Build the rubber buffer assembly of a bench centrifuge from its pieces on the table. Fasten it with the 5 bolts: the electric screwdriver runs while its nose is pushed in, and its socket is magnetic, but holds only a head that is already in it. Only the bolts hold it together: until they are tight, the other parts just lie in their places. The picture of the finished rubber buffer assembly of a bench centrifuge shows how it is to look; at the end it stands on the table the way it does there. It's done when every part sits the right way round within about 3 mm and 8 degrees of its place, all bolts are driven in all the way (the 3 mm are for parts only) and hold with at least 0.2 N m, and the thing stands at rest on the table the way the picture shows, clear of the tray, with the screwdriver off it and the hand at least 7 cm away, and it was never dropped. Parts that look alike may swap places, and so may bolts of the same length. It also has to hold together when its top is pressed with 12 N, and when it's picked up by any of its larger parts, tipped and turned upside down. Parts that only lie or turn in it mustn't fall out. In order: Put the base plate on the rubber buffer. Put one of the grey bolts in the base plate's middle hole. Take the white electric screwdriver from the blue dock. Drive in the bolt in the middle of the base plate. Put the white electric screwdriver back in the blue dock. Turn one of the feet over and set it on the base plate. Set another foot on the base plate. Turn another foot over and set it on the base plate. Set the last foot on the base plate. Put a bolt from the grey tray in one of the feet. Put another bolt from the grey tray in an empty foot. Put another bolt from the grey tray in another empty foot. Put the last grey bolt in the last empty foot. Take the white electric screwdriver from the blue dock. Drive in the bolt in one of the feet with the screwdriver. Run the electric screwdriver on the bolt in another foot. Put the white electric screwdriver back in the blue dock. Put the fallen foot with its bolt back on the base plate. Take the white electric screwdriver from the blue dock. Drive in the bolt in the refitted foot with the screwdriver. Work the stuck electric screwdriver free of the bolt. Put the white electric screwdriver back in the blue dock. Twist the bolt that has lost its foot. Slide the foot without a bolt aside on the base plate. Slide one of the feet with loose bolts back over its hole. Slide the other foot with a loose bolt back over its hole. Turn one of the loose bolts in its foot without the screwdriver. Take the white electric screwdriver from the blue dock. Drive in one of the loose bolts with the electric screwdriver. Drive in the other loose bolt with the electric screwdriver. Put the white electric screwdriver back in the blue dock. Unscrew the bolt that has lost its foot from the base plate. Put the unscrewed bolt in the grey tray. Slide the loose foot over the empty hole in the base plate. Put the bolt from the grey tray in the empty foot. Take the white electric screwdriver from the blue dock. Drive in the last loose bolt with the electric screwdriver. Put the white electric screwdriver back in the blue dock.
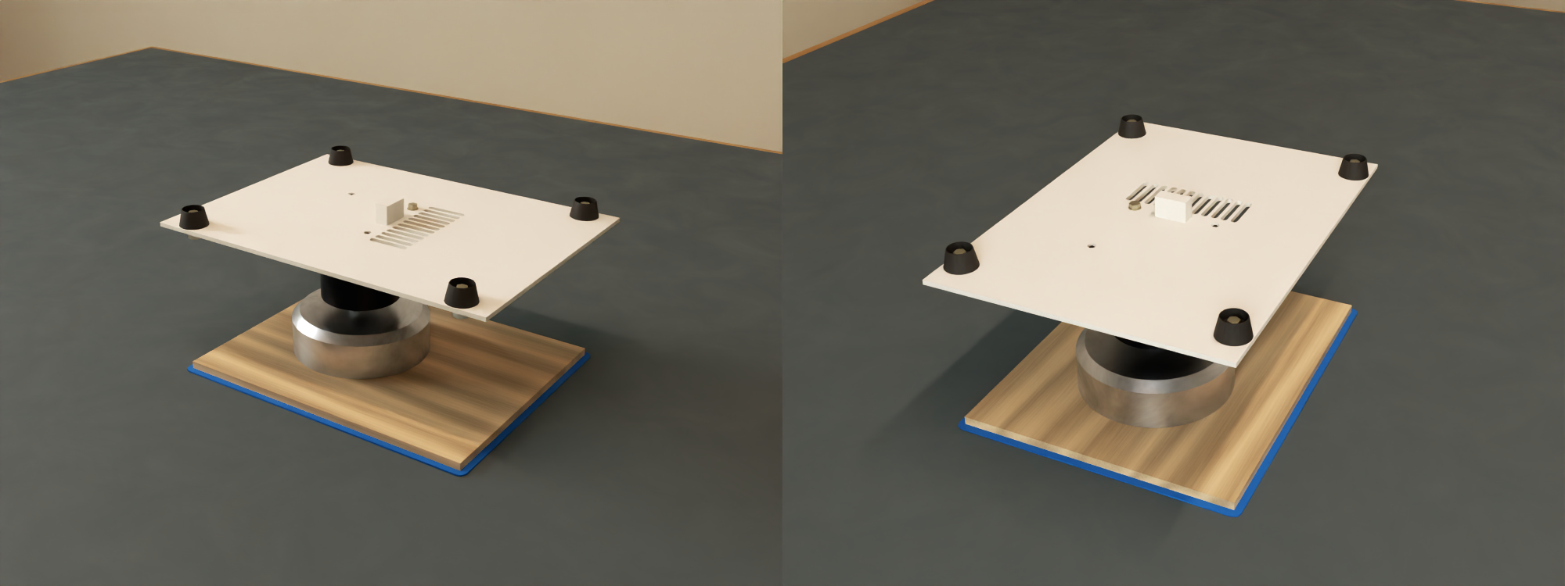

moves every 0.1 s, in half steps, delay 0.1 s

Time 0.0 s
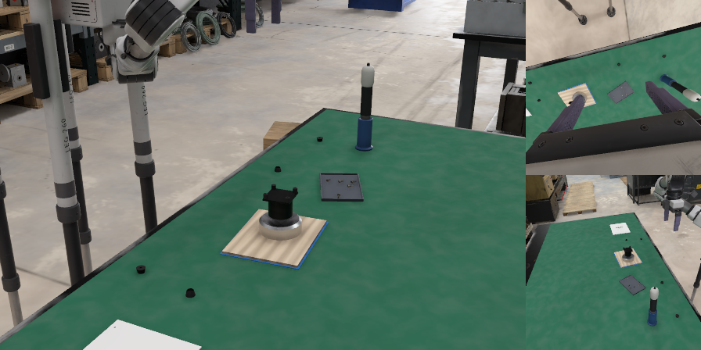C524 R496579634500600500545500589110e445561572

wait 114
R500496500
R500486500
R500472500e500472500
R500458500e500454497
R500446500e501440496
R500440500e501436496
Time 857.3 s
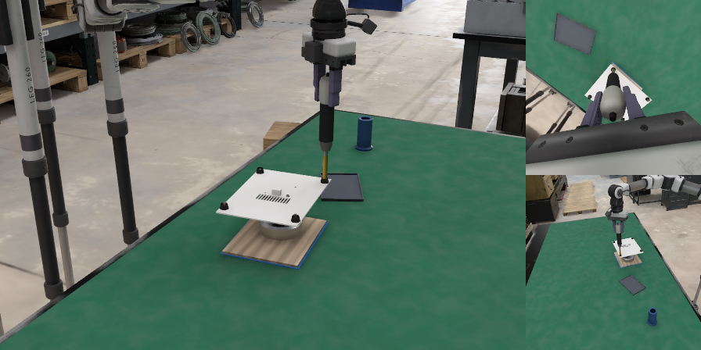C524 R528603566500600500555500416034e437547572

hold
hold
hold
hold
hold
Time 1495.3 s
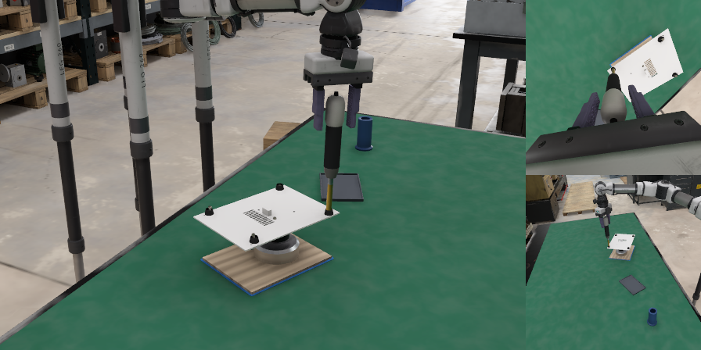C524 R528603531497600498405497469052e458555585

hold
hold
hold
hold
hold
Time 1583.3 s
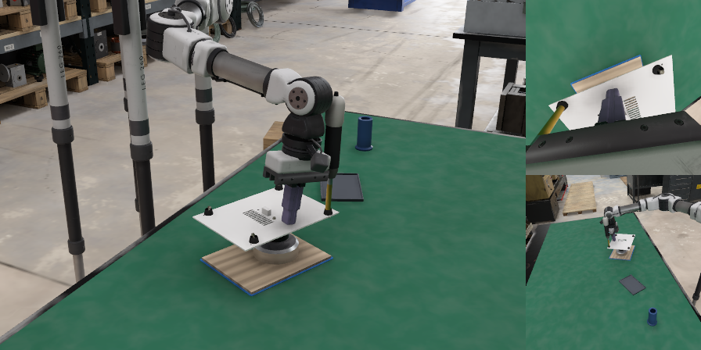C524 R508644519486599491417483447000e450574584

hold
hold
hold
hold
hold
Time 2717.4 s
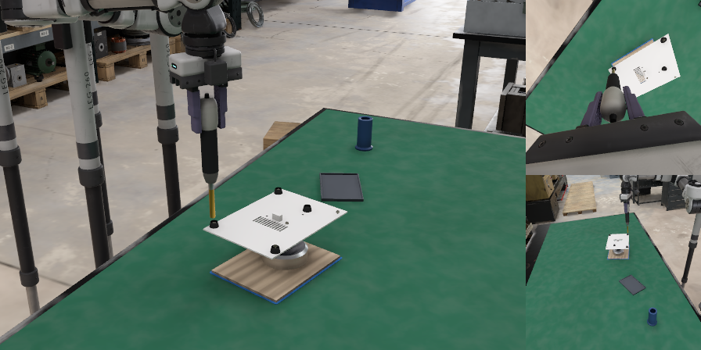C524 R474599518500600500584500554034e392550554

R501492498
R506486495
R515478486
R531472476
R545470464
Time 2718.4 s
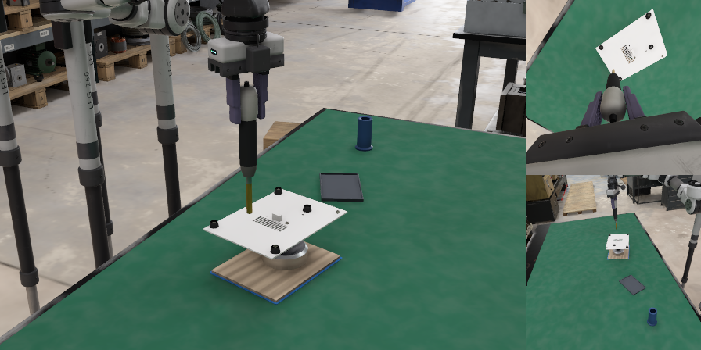C524 R495590501500600501584500554034e417546544

R552498451
R537500465
R524502475
hold
hold
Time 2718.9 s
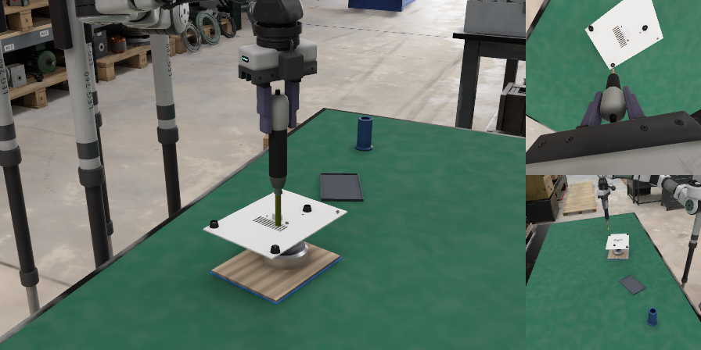C524 R504590493500600500584500554034e429547542

hold
R500496500
hold
hold
hold
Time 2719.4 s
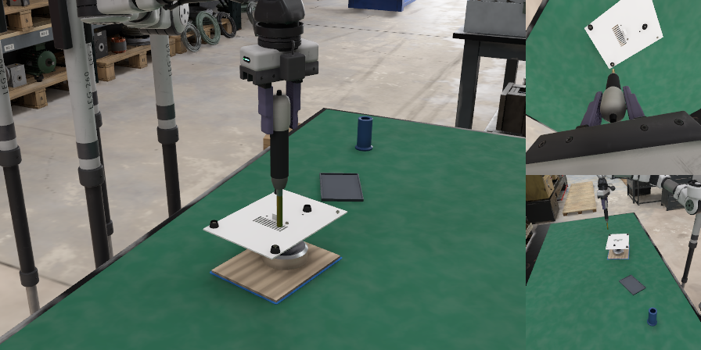C524 R503590493500600500584500554034e429547542

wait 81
R499500502
R496510505
R494522508
R493536512
R495542514
R496534509
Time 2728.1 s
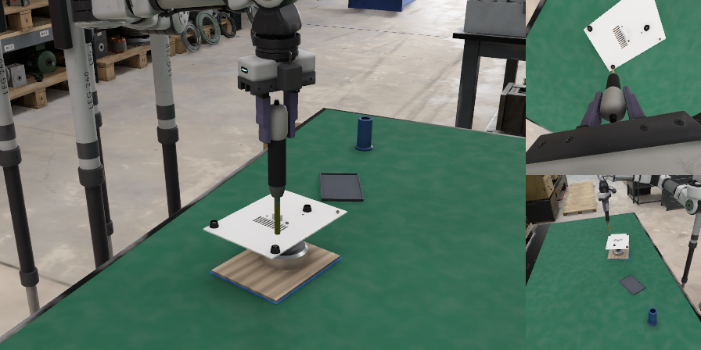C524 R502597495500600500584500554034e425550542

R496520505
hold
hold
hold
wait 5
R500498500
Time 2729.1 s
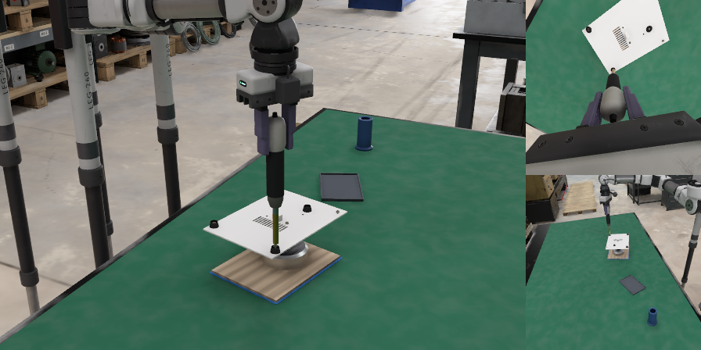C524 R502600496500600500584500554034e424551541

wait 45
R500498500
R500500500
hold
hold
R498498499
R498500499
hold
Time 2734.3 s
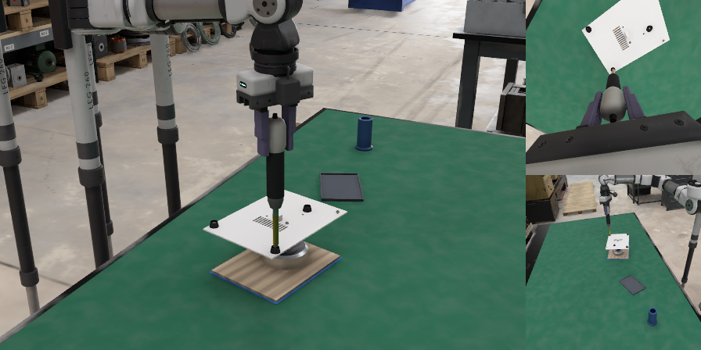C524 R502600495500600500584500554034e424552541

hold
R499498502
R497498500
R498500499
hold
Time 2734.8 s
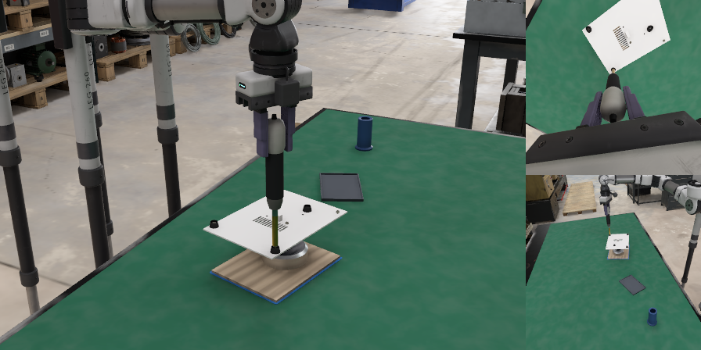C524 R502601495500600500584500554034e424552541

hold
R498500499
hold
hold
hold
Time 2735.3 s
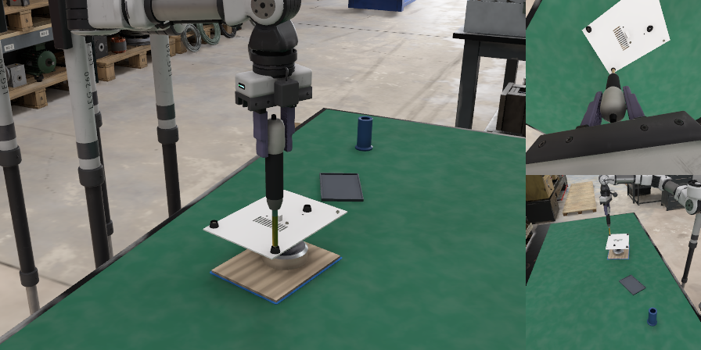C524 R501601495500600500584500554034e424552541

hold
hold
hold
hold
hold
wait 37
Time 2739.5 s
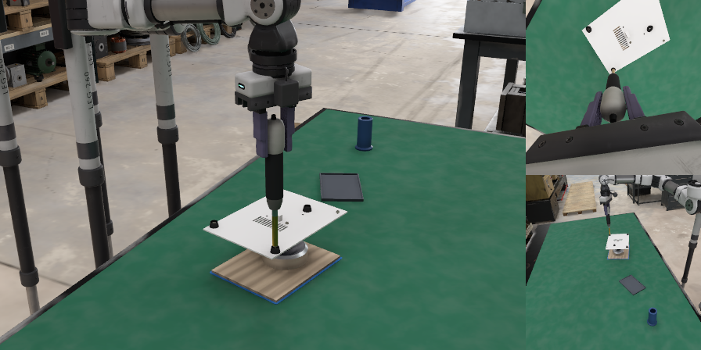C524 R501601495500600500584500554034e424552541

hold
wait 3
R500500497
hold
hold
R500498497
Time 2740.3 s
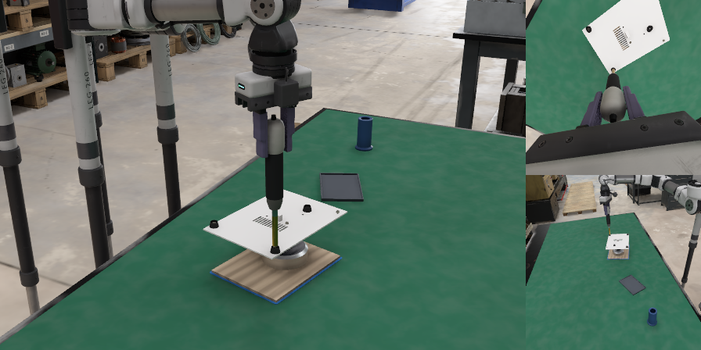C524 R501601495500600501584499554034e424552541

hold
hold
R500500500497500500500
hold
hold
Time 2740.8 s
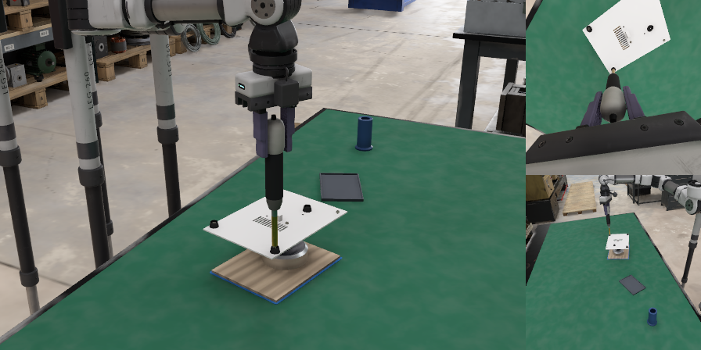C524 R501600495500600500584500554034e424552541

R501500498
hold
hold
hold
hold
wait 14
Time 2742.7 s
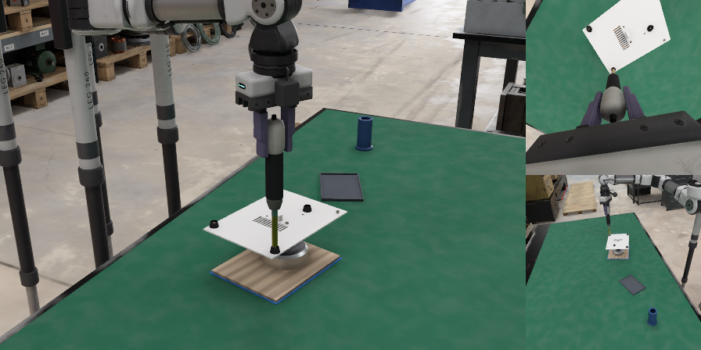C524 R502600495500600500584500554034e425552541

hold
hold
hold
hold
hold
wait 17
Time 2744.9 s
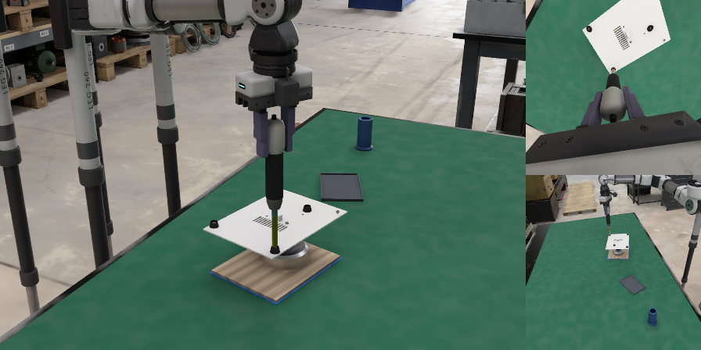C524 R502600495500600500584500554034e425552541

hold
hold
hold
R501500496
hold
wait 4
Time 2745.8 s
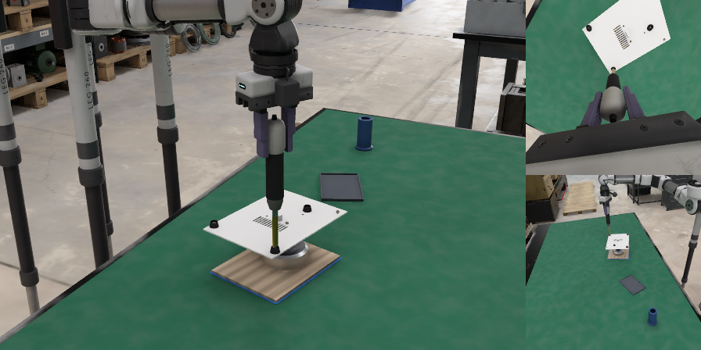C524 R502600495500600500584500554034e425552541

hold
hold
hold
hold
hold
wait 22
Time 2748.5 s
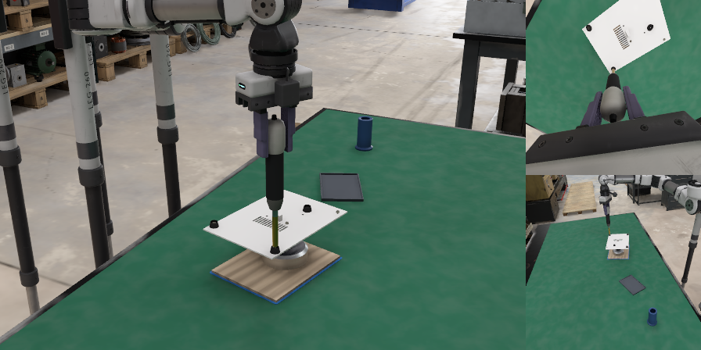C524 R502600495500600500584500554034e425552541

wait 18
R500500500
hold
R500502500
R500504500
hold
hold
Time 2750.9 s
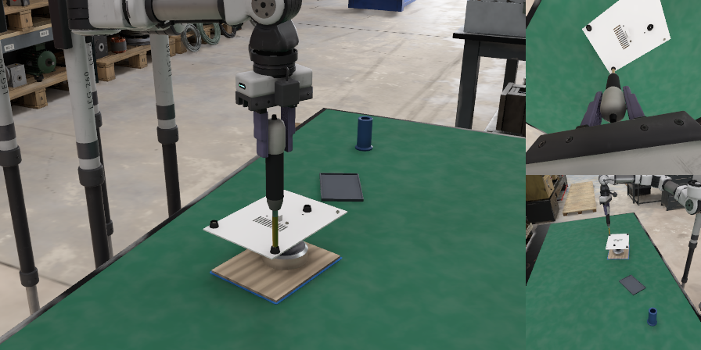C524 R502600495500600500584500554034e425552541

R501506498
hold
hold
hold
hold
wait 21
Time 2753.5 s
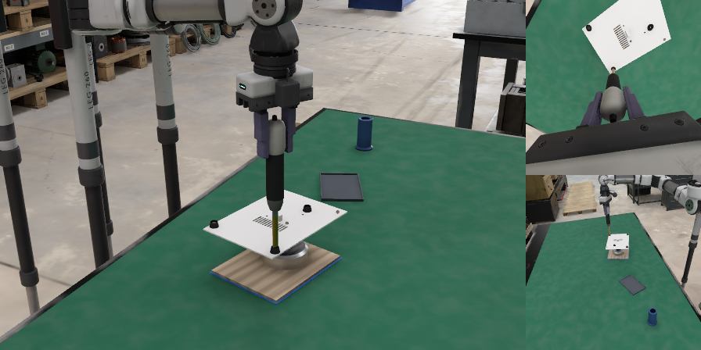C524 R502601495500600500584500554034e425552541

hold
hold
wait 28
R498502499
R498500499
R498498499
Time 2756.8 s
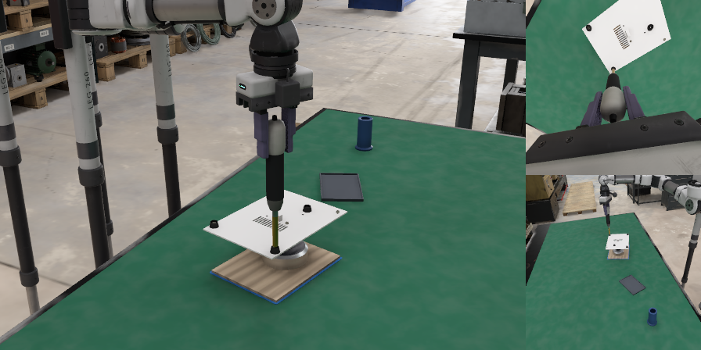C524 R502600495500600500584500554034e425552541

R501496498
R501490498
R504480498
R504472498
R506472495
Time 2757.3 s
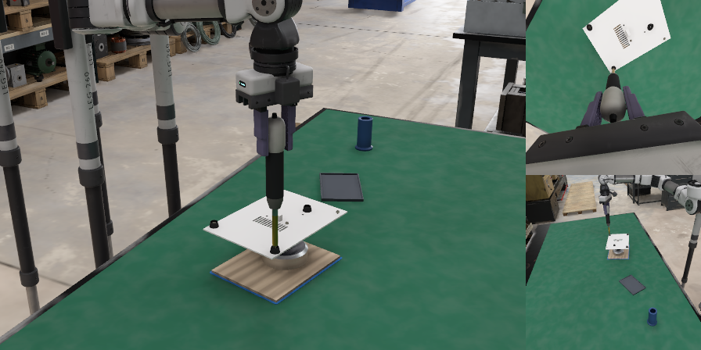C524 R502598494500600500584500554034e426550541

R505476494
R504482495
R501488498
hold
hold
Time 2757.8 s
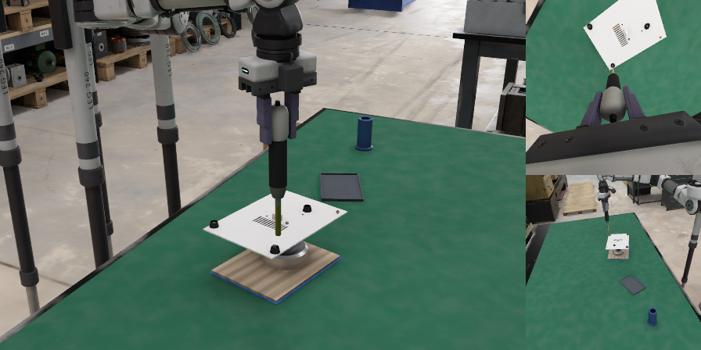C524 R503594493500600500584500554034e427549542

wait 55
R499500502
R496506505
R493512510
R492518511
R493520510
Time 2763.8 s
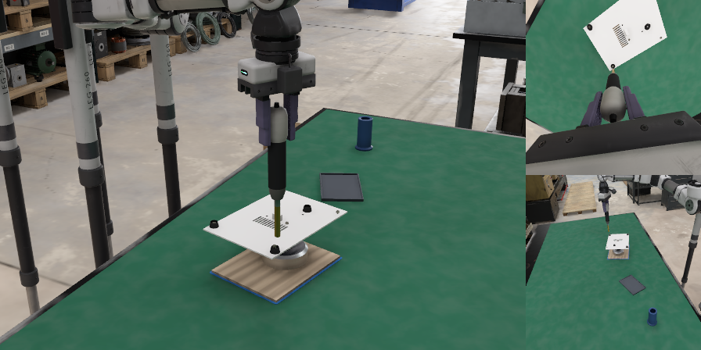C524 R502596494500600499584500554034e425550542

R495518506
R499512502
R500504500
hold
hold
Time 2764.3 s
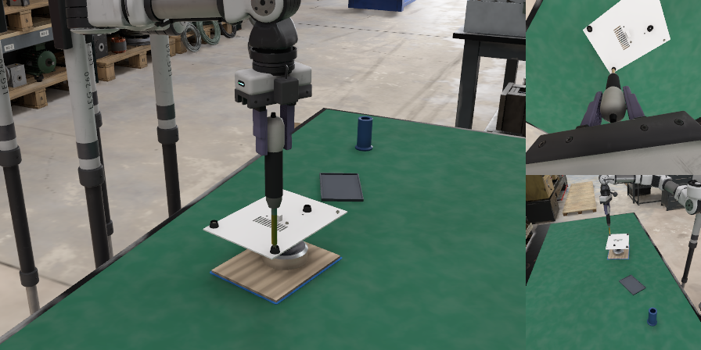C524 R501600495500600500584500554034e424551542

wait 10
R499500502
hold
R500502500
hold
hold
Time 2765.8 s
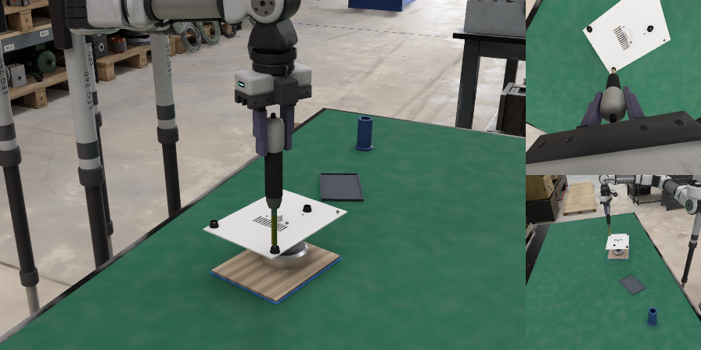C524 R501600495500600500584500554034e424552541

hold
R500498500
hold
R500500500
hold
hold
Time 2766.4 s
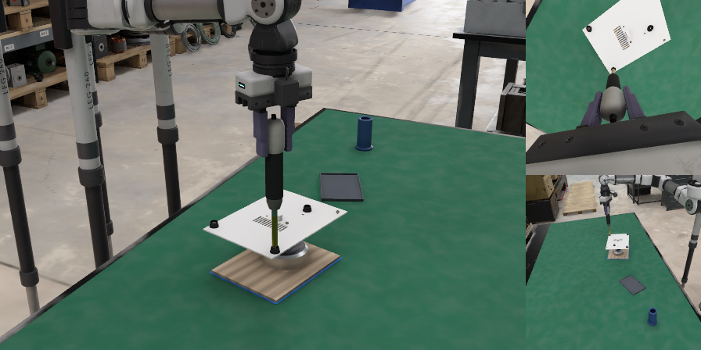C524 R501600495500600500584500554034e424552541

hold
hold
hold
hold
hold
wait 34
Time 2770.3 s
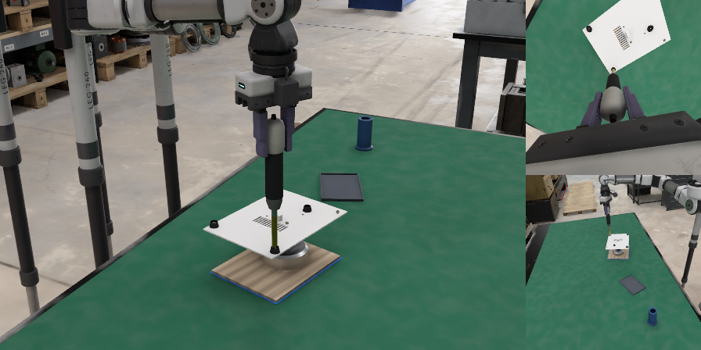C524 R501600495500600500584500554034e424552541

hold
hold
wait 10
R501500498
hold
hold
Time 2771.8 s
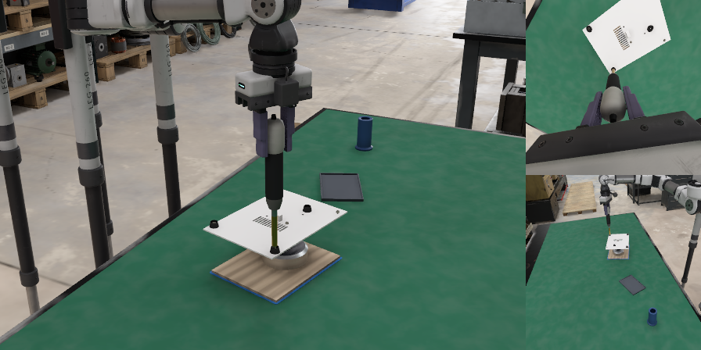C524 R501600495500600500584500554034e424552541

hold
hold
hold
hold
hold
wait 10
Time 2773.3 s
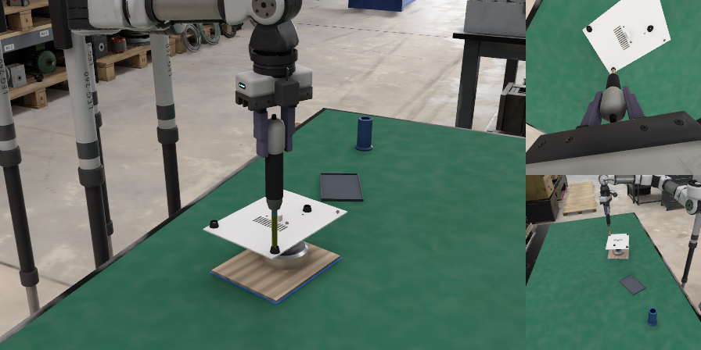C524 R502600495500600500584500554034e425552541

hold
hold
hold
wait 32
R501498498
R500498500
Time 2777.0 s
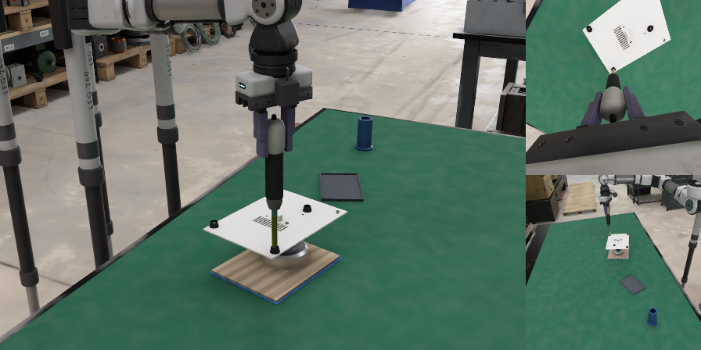C524 R502600495500600500584500554034e425552541

hold
hold
hold
hold
hold
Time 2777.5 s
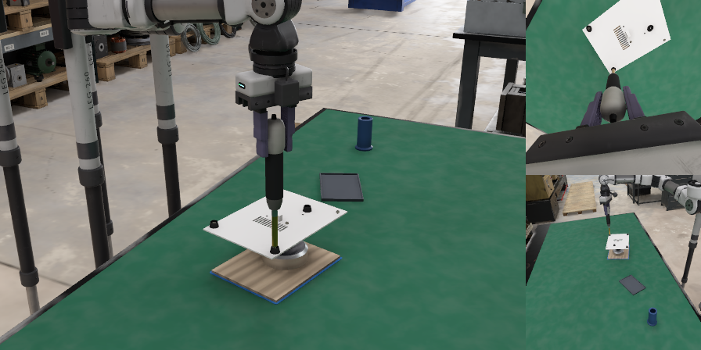C524 R502600495500600500584500554034e424552541

hold
hold
hold
hold
hold
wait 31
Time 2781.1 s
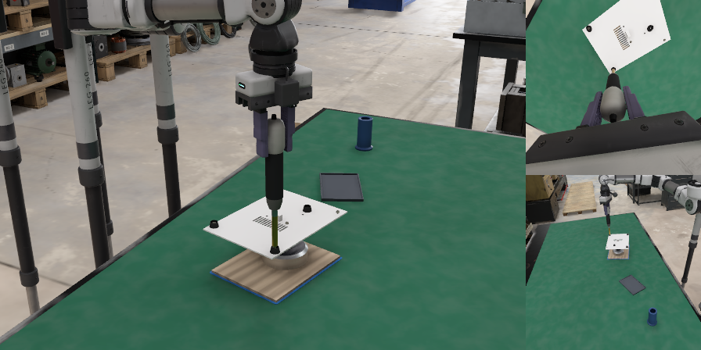C524 R502600495500600500584500554034e424552541

hold
hold
hold
hold
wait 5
R501498498
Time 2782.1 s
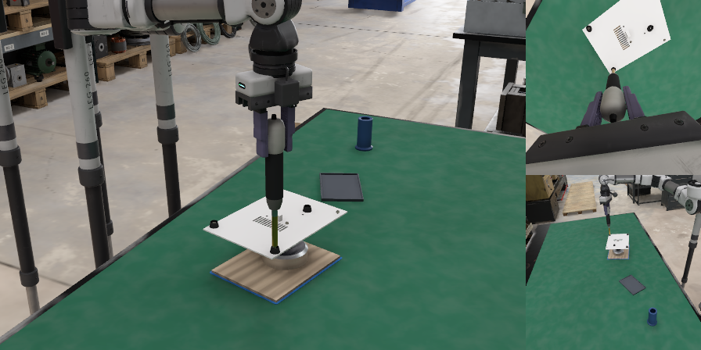C524 R502600495500600500584500554034e424552541

hold
R501498498
hold
hold
hold
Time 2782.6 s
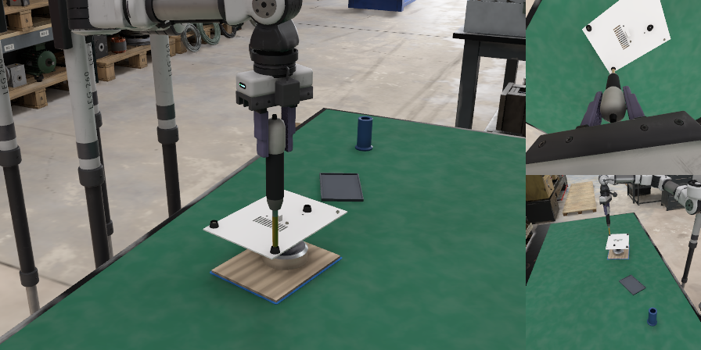C524 R502600495500600500584500554034e425552541

hold
hold
hold
hold
hold
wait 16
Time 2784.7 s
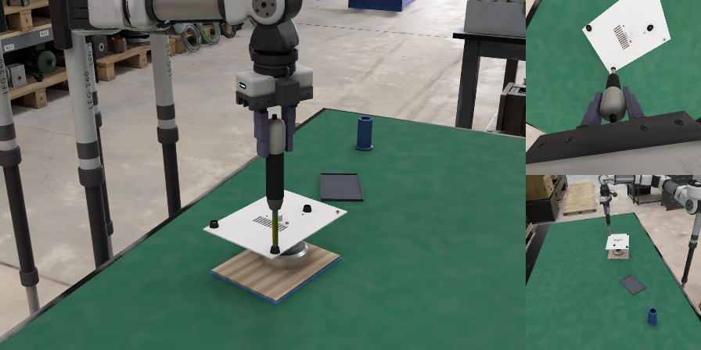C524 R502600495500600500584500554034e425552541

hold
hold
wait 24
R500500500
R500502500
hold
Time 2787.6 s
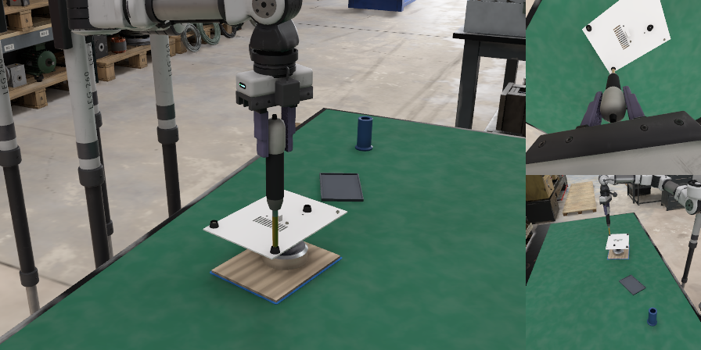C524 R502600495500600500584500554034e425552541

R500504500
R500506500
hold
R500508500
hold
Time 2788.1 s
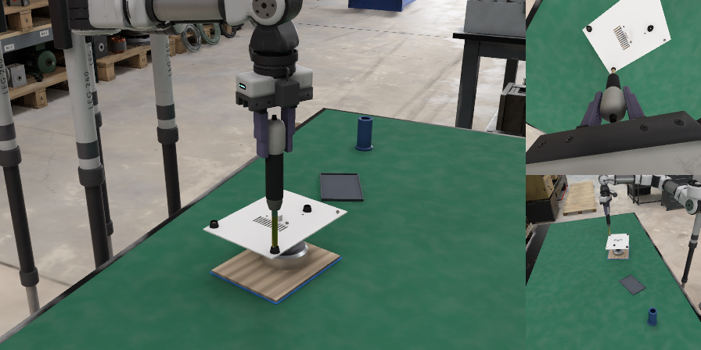C524 R502601495499600500584500554034e425552541

hold
R501506498
hold
hold
hold
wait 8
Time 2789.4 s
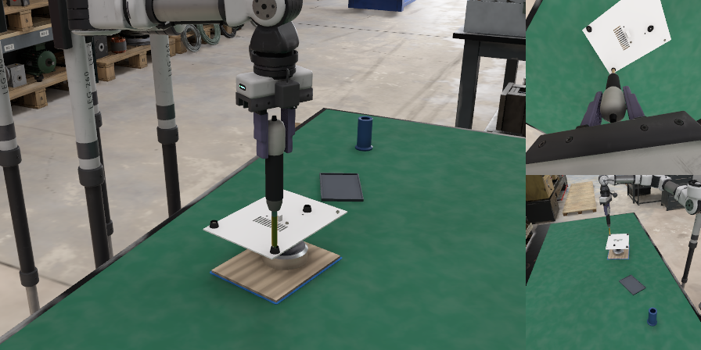C524 R502601495499600500584501554034e425552541

hold
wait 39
R501504498
R501500498
R501498498
R501498498
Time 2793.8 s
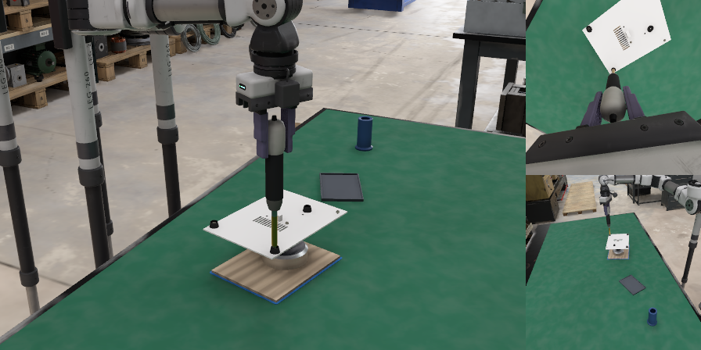C524 R502601495499600500584501554034e425552541

R501498498
hold
hold
hold
hold
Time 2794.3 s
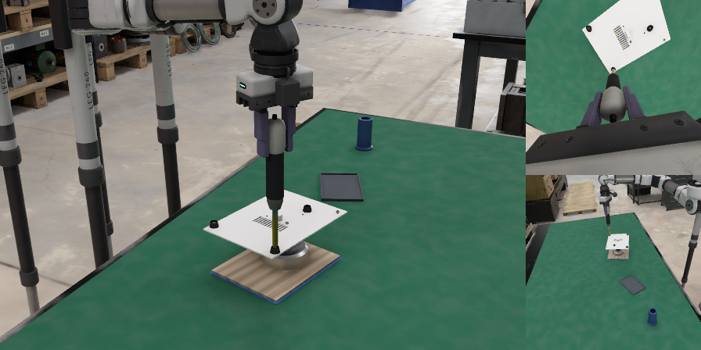C524 R502600495500600500584500554034e425552541

hold
hold
hold
hold
hold
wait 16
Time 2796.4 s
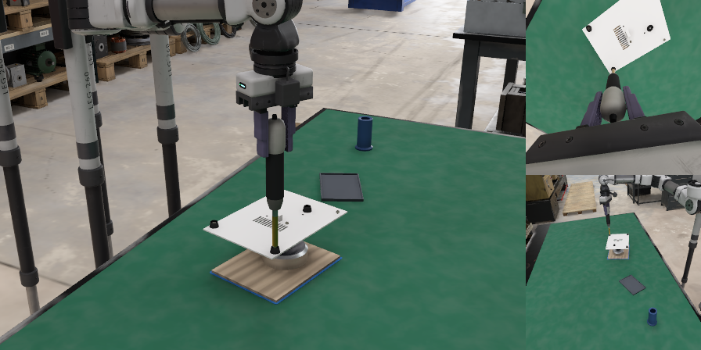C524 R502600495500600500584500554034e425552541

hold
hold
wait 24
R500498500
R498494499
R498488499
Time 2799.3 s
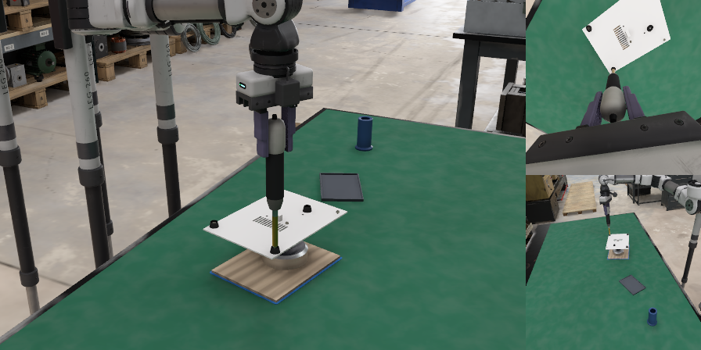C524 R502600495500600500584500554034e425552541

R500482500
R503476500
R505474496
R508476493
R509480492
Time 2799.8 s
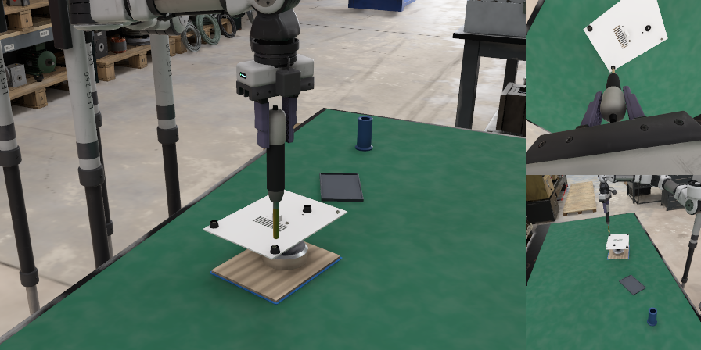C524 R503595494500600500584500554034e426549542

hold
hold
hold
hold
hold
hold
hold
hold
hold
hold
hold
R500496500
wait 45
R498502503
R495508506
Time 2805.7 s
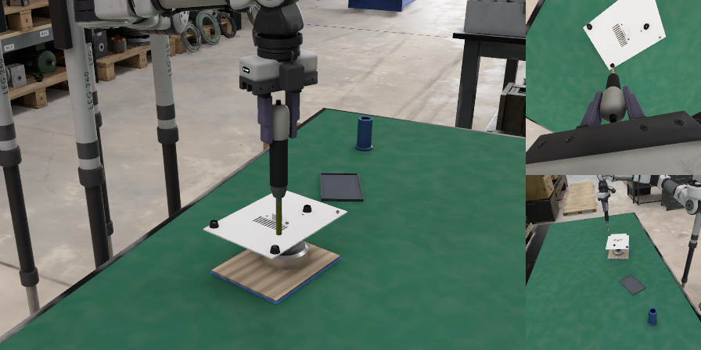C524 R503594493500600500584500554034e427549542

R491516508
R490520510
R491520508
R498514506
R500506503
